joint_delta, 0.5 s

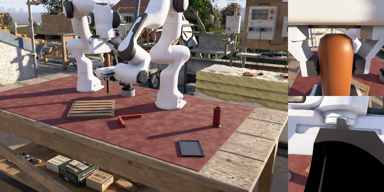R joints 29 22 30 92 -10 65 -20, 449 191 1100, 1 8 -100, 98 -17 0, 34. L joints -49 8 44 141 71 96 -147, 449 190 1047, -23 -97 0, -97 23 0, 35. Camera 1625 1195 1341, -80 -52 -28, -55 84 1

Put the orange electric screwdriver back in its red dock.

R500500500500500500500526 L499498500502502501497465
